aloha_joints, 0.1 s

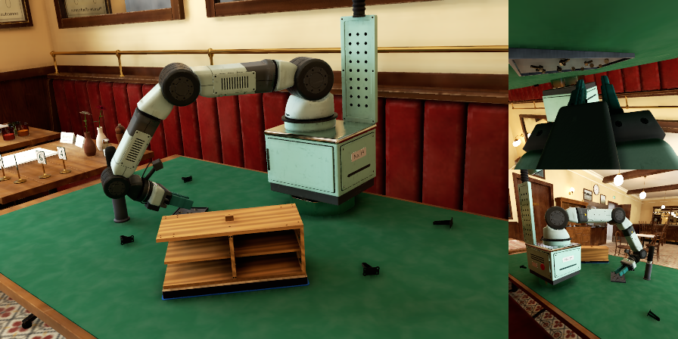R joints 30 81 -8 67 -6 92 -13, 286 -291 44, -82 30 -48, -35 -94 0, 29. Camera 1178 846 573, -69 -66 -30, -67 74 -8
[0.531, 1.406, -0.144, 1.177, -0.104, 1.600, -0.222, 0.30]

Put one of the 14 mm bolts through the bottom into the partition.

[0.531, 1.408, -0.144, 1.175, -0.104, 1.600, -0.222, 0.11]
